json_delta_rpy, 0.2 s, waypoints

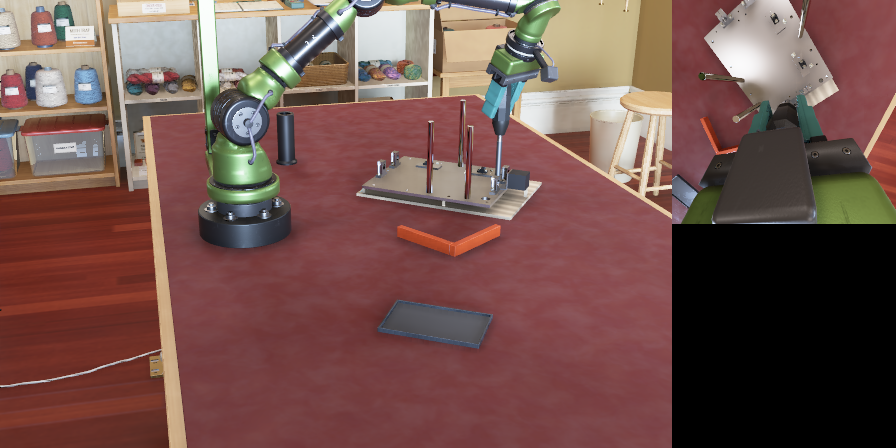R 503 42 190, -17 35 -92, 90 44 1, 37. Camera -162 -1522 617, 20 91 -37, 98 -22 -1

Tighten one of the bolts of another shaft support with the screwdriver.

{"arm": {"position": {"x": 0.9, "y": 0.6, "z": 0.7}, "rotation": {"roll": -0.1, "pitch": 0.1, "yaw": -9.1}, "grip": 0.22}}
